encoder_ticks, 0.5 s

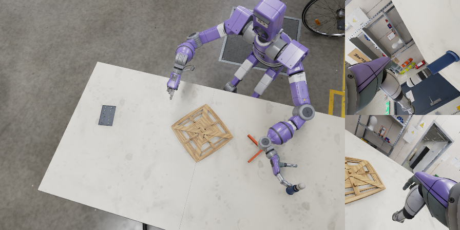R joints 75 41 -25 99 49 -69 8, 640 -220 163, 24 9 -97, 91 33 26, 49, tips 15 3 124, 15 90 125, 6 44 74, -10 40 66. L joints 83 56 -58 75 -20 -87 6, 561 609 189, -33 95 0, -95 -33 0, 96, tips 15 13 123, 21 -106 124, 4 -106 126, -12 -107 122. Torso joints 353. Base. Camera 1186 392 1689, -26 -31 -92, -71 71 -3
2900,2512,1765,3172,2605,1268,2140,49,15,3,124,15,90,125,6,44,74,-10,40,66,2994,2683,1390,2905,1822,1063,2119,96,15,13,123,21,-106,124,4,-106,126,-12,-107,122,353,0,0,2048

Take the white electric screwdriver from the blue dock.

2898,2512,1764,3172,2604,1269,2140,49,15,3,124,15,90,125,6,43,74,-10,40,66,2968,2645,1355,2832,1800,1085,2195,96,15,12,123,21,-106,124,4,-106,126,-12,-107,121,353,0,0,2048
